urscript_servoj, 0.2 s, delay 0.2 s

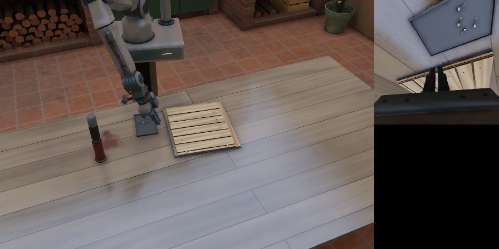R joints 26 56 27 115 5 11 89, 518 61 65, 8 38 -92, -97 23 1, 5. Torso joints 606. Base. Camera 1711 56 1097, -74 8 -66, 12 99 0
servoj([0.4483, 0.9813, 0.4721, 2.0018, 0.0798, 0.1973, 1.5496])
rq_move(243)
set_torso([0.606])
set_base([0.000, 0.000, 0.0000])

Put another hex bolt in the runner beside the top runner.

servoj([-0.1531, 0.9134, 0.0245, 1.8390, 0.1445, 0.3590, 1.9009])
rq_move(248)
